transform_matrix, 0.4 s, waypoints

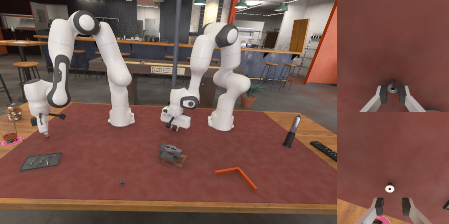R 298 -724 56, 0 1 -100, 87 50 0, 30. L 161 11 22, 0 0 -100, -50 -86 0, 18. Camera 1167 -93 597, -91 5 -41, 3 100 6
right matrix: -0.497 0.868 -0.001 0.298 0.868 0.497 0.006 -0.724 0.006 0.002 -1.000 0.056; gripper: 0.030
left matrix: 0.863 -0.504 -0.002 0.161 -0.504 -0.863 0.002 0.011 -0.002 -0.001 -1.000 0.022; gripper: 0.018

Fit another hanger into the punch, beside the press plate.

right matrix: -0.497 0.868 -0.002 0.298 0.868 0.497 0.001 -0.724 0.002 -0.001 -1.000 0.056
left matrix: 0.863 -0.505 -0.002 0.161 -0.505 -0.863 0.003 0.011 -0.003 -0.001 -1.000 0.024; gripper: 0.008
